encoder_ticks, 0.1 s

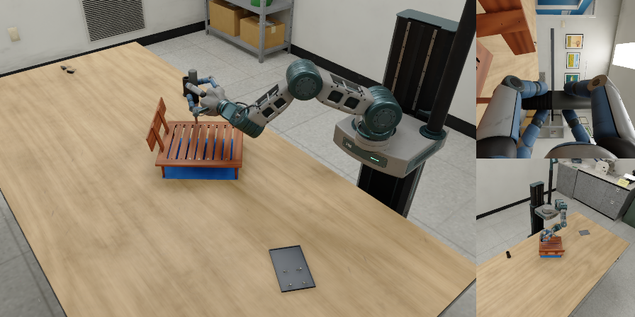R joints -30 69 59 84 64 -31 91, 483 -498 992, 0 -100 0, -71 0 71, 42, tips 0 -31 156, 32 0 156, 0 30 155, -30 0 156. Torso joints 549. Base. Camera 1289 658 1746, -52 -60 -61, -75 66 0
1710,2838,2719,3002,2772,1698,3079,42,0,-31,156,32,0,156,0,30,155,-30,0,156,549,0,0,2048

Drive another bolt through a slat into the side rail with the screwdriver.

1710,2836,2724,2996,2776,1698,3083,27,-2,-4,143,6,-12,143,-12,2,141,9,-10,131,549,0,0,2048
